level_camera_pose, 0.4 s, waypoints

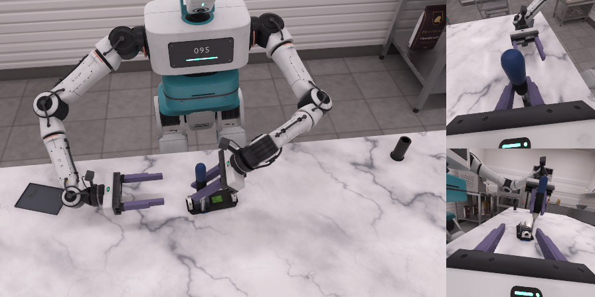R -193 986 689, 99 3 15, 15 0 -99, 85. L -74 938 649, -71 70 -4, -8 -2 100, 30. Base. Camera 1821, 0 76 66, 100 0 0
R452747422599503515515500401085 L481735412429570496492498600030 B500500500

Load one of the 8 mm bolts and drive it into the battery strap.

L482736412429570496492498600000
